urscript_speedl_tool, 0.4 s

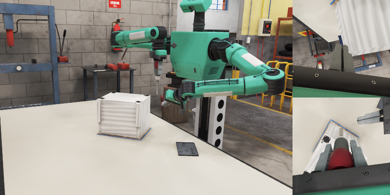R 67 211 1462, 1 100 1, 43 0 -90, 36. L 105 377 1399, -50 53 69, -86 -37 -34, 2. Base. Camera 559, 0 24 97, 100 -2 0

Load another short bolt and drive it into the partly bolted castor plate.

speedl(in_tool([0.000, 0.000, 0.000, 0.00, 0.00, 0.00]), a=5) # right
rq_move(193) # right
speedl(in_tool([-0.091, 0.014, 0.093, -0.11, -0.43, -0.92]), a=5) # left
rq_move(255) # left
set_base([0.000, 0.000, 0.000])
